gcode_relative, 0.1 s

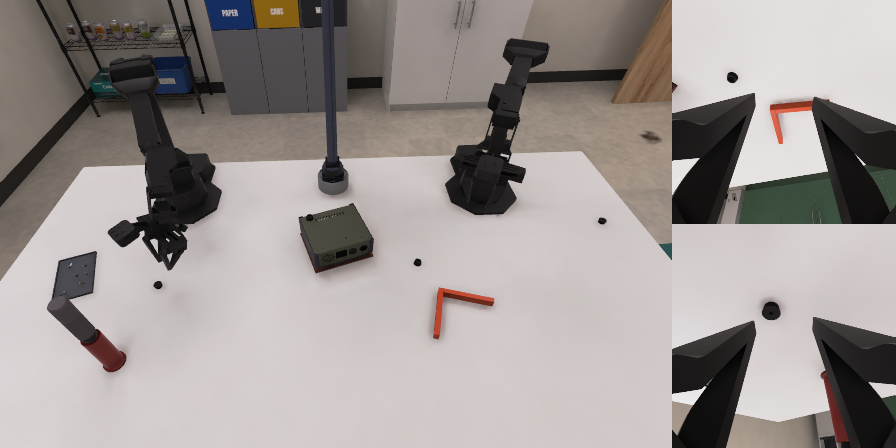R 372 -429 77, 25 -22 -94, 65 76 0, 40. L 304 349 187, 23 -11 -97, 45 89 0, 40. Camera 974 6 810, -70 0 -71, 2 100 -2

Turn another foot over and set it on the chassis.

T1 G91 G1 X3.8 Y-9.3 Z-7.2 A0.0 B-0.4 C-2.6 S39.9
